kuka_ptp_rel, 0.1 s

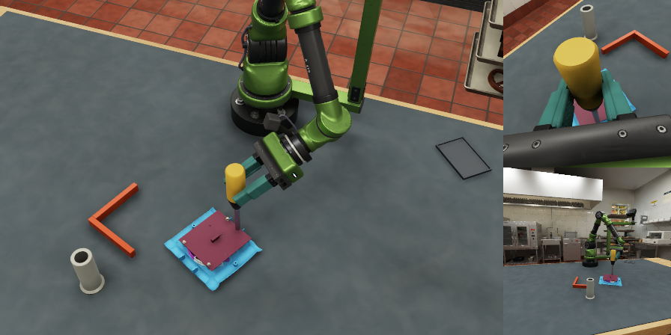R joints -26 19 17 128 -104 84 -61, 374 74 159, 62 -63 -46, -71 -71 1, 37. Camera 990 333 993, -61 -23 -76, -35 94 0

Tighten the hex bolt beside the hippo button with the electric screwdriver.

GRIP(27.4)
